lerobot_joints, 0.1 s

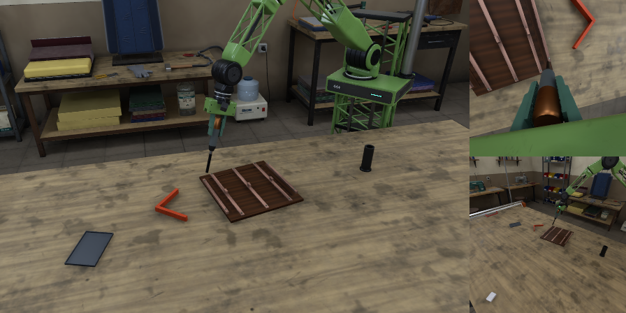R joints 12 49 90 7 23 100, 1004 -194 193, 32 -2 -95, 83 -48 29, 30. Torso joints 700. Base. Camera 2019 680 874, -69 -53 -50, -60 80 -1
{"j1.pos": 12.3, "j2.pos": 48.9, "j3.pos": 90.0, "j4.pos": 7.4, "j5.pos": 22.8, "j6.pos": 99.8, "grip.pos": 29, "t1.pos": 700.0, "forward.pos": 0.0, "left.pos": 0.0, "turn_left.pos": 0.0}

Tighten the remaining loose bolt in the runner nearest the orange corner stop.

{"j1.pos": 12.7, "j2.pos": 50.4, "j3.pos": 84.2, "j4.pos": 4.2, "j5.pos": 34.5, "j6.pos": 102.8, "grip.pos": 19, "t1.pos": 700.0, "forward.pos": 0.0, "left.pos": 0.0, "turn_left.pos": 0.0}
